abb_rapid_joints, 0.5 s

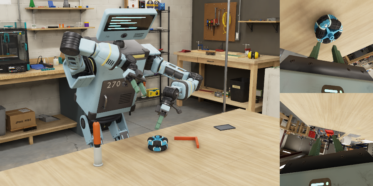R joints 149 32 -119 126 -124 81 -98, 535 -166 350, 80 -20 -57, -7 91 -41, 39. L joints 88 34 -84 110 72 -56 -55, 448 8 112, 9 -55 -83, 76 -50 42, 39. Torso joints 440. Base. Camera 1824 -1125 707, -78 58 -22, 60 80 -1
T_ROB_R: MoveAbsJ [149.0,31.8,-119.1,126.0,-124.3,81.3,-97.8], vmax, fine, tool0;
T_ROB_R: g_MoveTo 38.6;
T_ROB_L: MoveAbsJ [88.3,33.7,-83.7,109.7,71.7,-55.9,-54.9], vmax, fine, tool0;
T_ROB_L: g_MoveTo 38.7;
Set_torso [439.9];
Set_base [0.0,0.0,0.0];

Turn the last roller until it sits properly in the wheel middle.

T_ROB_R: MoveAbsJ [149.0,31.9,-119.1,126.1,-124.5,81.3,-97.7], vmax, fine, tool0;
T_ROB_L: MoveAbsJ [83.0,18.0,-73.1,72.7,112.9,-67.2,-82.0], vmax, fine, tool0;
Set_base [0.0,-0.2,0.0];
